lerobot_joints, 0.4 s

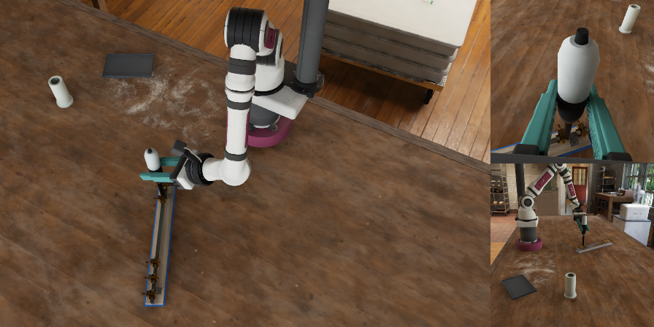R joints -18 36 123 -93 79 -44, 343 -110 906, 13 -87 -48, -99 -14 0, 30. Camera 763 382 1848, -48 -27 -84, -49 87 -1
{"j1.pos": -18.0, "j2.pos": 36.5, "j3.pos": 123.2, "j4.pos": -92.8, "j5.pos": 78.8, "j6.pos": -44.2, "grip.pos": 37}

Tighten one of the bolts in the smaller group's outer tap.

{"j1.pos": -15.9, "j2.pos": 35.1, "j3.pos": 120.9, "j4.pos": -87.9, "j5.pos": 83.1, "j6.pos": -48.6, "grip.pos": 0}
